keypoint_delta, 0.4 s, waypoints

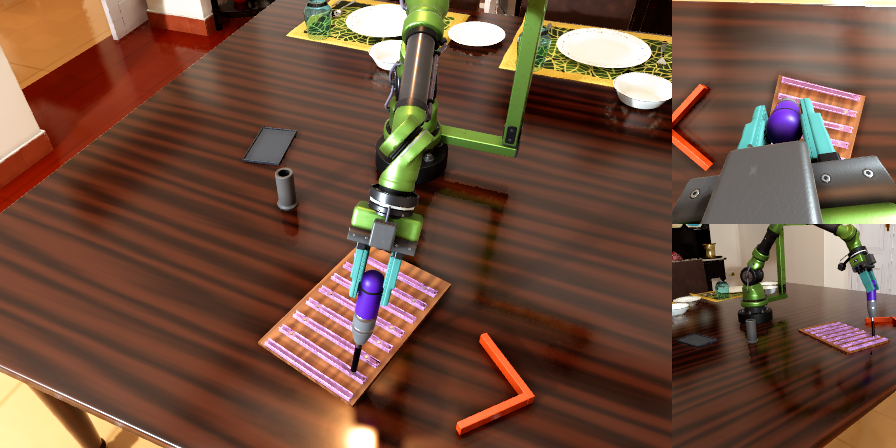R 22 627 537, -24 86 -44, -96 -13 26, 35. Camera 819, -3 68 74, 100 4 0

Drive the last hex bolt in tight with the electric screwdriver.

R455487465500511535567525516
